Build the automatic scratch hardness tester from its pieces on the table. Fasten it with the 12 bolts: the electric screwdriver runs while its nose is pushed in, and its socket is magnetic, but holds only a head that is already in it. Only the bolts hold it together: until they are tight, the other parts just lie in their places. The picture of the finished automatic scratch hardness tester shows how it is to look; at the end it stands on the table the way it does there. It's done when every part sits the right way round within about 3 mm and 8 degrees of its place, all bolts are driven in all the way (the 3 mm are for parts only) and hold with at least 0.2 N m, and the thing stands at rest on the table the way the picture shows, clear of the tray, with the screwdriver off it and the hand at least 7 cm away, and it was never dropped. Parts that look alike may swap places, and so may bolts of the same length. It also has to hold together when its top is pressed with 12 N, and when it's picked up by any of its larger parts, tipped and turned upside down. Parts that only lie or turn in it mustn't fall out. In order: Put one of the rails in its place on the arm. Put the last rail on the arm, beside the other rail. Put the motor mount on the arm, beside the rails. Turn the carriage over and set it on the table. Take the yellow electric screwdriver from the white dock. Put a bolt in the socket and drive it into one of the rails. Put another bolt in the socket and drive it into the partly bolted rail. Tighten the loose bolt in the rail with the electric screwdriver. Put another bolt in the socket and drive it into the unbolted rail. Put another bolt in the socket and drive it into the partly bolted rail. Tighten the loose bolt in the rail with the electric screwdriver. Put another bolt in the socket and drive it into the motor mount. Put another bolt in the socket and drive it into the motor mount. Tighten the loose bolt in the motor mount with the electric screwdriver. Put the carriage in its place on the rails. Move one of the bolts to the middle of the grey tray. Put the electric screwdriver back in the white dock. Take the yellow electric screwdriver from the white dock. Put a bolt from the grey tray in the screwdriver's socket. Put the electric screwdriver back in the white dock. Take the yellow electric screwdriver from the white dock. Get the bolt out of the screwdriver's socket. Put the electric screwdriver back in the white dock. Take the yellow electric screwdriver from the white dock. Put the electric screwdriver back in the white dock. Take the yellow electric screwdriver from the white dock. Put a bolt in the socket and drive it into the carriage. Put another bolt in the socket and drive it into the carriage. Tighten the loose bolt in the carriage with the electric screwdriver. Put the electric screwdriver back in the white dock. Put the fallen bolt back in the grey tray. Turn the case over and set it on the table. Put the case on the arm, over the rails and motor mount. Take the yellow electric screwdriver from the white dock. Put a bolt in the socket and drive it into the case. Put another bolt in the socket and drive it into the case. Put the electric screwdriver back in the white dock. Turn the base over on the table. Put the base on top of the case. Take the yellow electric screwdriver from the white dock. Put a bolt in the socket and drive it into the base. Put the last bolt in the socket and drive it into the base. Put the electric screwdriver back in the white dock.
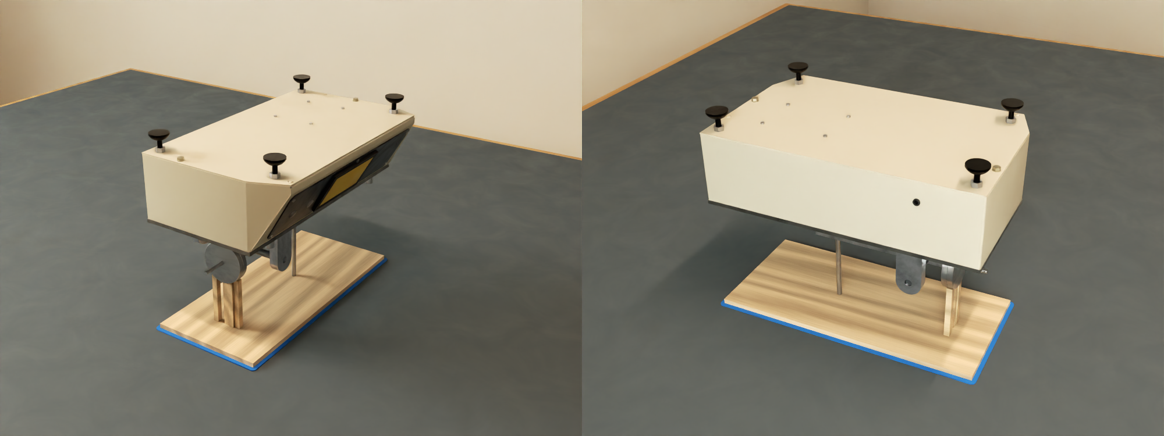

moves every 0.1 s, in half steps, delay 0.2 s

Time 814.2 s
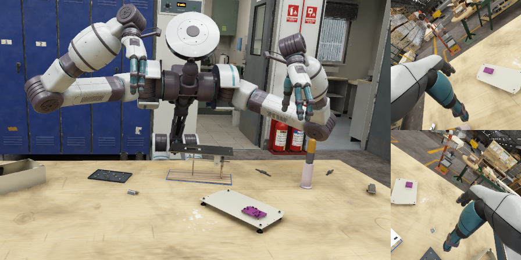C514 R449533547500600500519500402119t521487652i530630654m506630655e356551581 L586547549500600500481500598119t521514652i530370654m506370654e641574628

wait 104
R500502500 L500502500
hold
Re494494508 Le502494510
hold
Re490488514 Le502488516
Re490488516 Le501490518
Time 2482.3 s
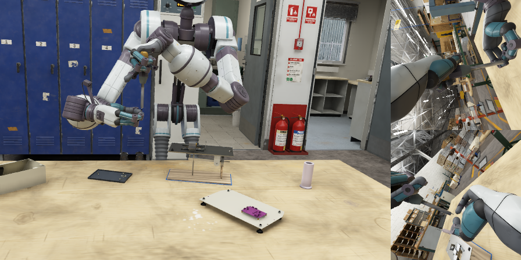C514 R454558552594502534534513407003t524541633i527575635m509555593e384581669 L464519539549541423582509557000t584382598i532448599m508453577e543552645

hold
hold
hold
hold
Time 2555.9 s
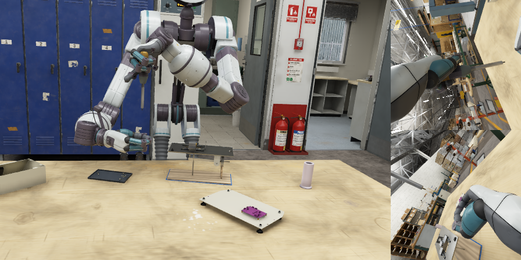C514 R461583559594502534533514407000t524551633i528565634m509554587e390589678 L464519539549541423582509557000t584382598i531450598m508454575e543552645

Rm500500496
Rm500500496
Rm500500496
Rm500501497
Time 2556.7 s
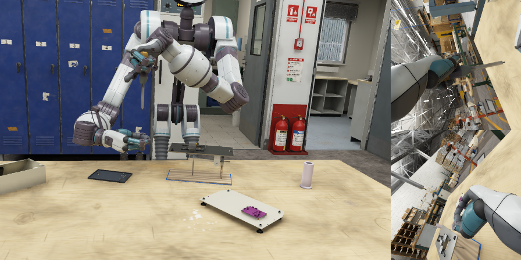C514 R460583559594502534534514407000t524551633i528564634m509555579e390589678 L464519539549541423582509557000t584382598i531450598m508454575e543552645

hold
L502500502
L511506504504498503500
L523514508507496507500
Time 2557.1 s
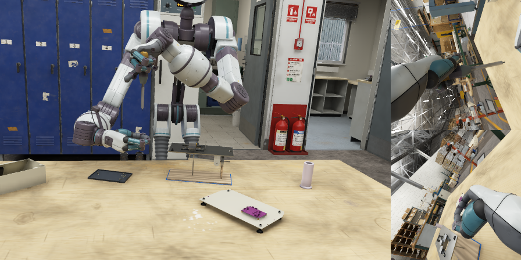C514 R460583559594502534534514407000t524551633i528564634m509556578e390589678 L464519539549541423582509557000t584382598i531450598m508454575e543552645

L542528514514494513500e523520517
L561542520517490518500
L575550525520488522500e538536534
L580554528522486525500m500498495e564522529
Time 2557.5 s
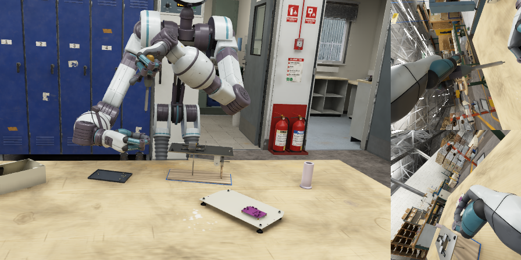C514 R460583559594502534534514407000t524551633i528564634m509556578e390589678 L470524542548549427579511560000t584382598i531450598m508454575e546555647

L580552528519486526500e587504523
L583554526519486526500e592502528
L583556526519488528500i501500494
L583554526519488528500
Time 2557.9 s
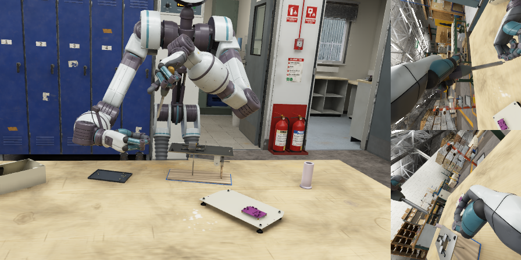C514 R460583559594502534533514407000t524551633i528564634m509556578e390589678 L487536548544566439571515569000t584382598i531450598m508454575e559559654

L580558528519486528500
L583556526517486528500e547538560
L584558527515486529500
L586560527513486529500i500500494
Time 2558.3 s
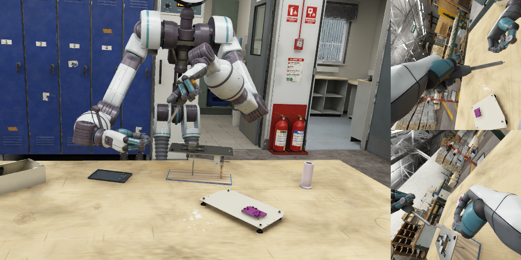C514 R460583559594502534533514407000t524551633i528564634m509556578e390589678 L503549554534581452561520577000t584382598i531450597m508454575e572566664

L584560529513488529500
L584558530513488529500
L584558531510486531500
L583558532508486530500m499497495
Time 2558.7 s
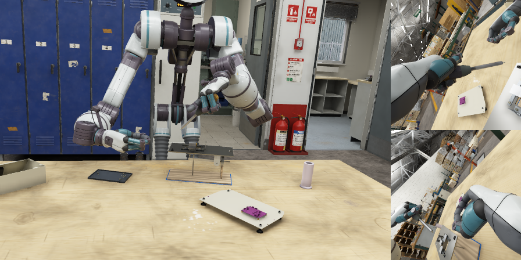C514 R460583559594502534533514407000t524551633i528564634m509556578e390589678 L521562561519591463549524584000t584382598i531450597m508454575e581574679

L585558533508488530500
L585556535508488532500
L585560533506488532500i500500493
L586560529504488531500
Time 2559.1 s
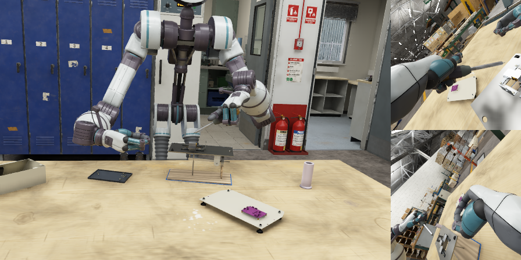C514 R460583559594502534533514407000t524551633i528564634m509556578e390589678 L538575568502595470535528589000t584382598i531450597m507454574e590580697

L586562527504486531500
L586562527502486531500
L586564527502488531500m500497495
L584562527500488531500
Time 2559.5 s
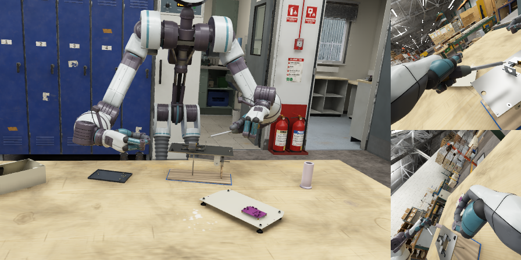C514 R460583559594502534533514407000t524551633i528564634m509556578e390589678 L555588574482594472519531593000t584382598i531451597m507455574e596584715

L582558528498488530500
L574554529499488528500
L557540523498490520500
L536526515499494514500
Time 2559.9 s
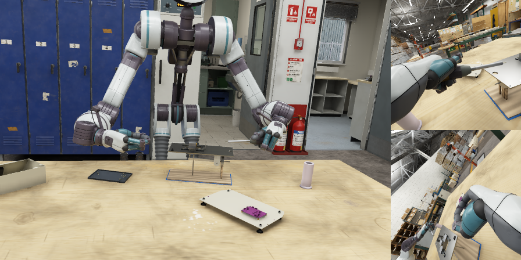C514 R460583559594502534533514407000t524551633i528564634m509556578e390589678 L572601580464588469504534594000t584382598i531451597m507455573e599585730

L515514507
L506504503
hold
hold
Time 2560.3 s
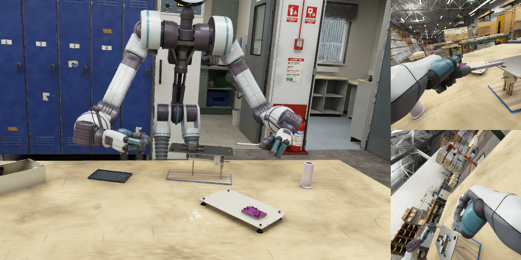C514 R460583559594502534533514407000t524551633i528564634m509556578e390589678 L579606582457584467497535594000t584382598i531451596m507455573e600585737

hold
hold
hold
hold
hold
L500498500
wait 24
Lm500497495
hold
hold
hold
Li501500494
hold
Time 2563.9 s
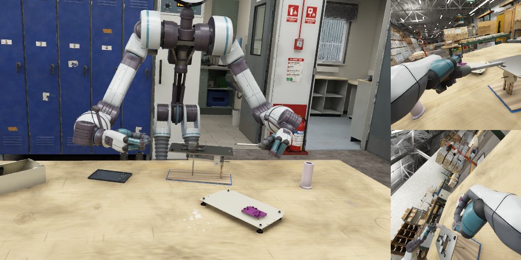C514 R460583559594502534534514407000t524551633i528564634m509556578e390589678 L579606583458584467497535594000t584382598i531451596m507455573e600585737

hold
Li500500493
hold
hold
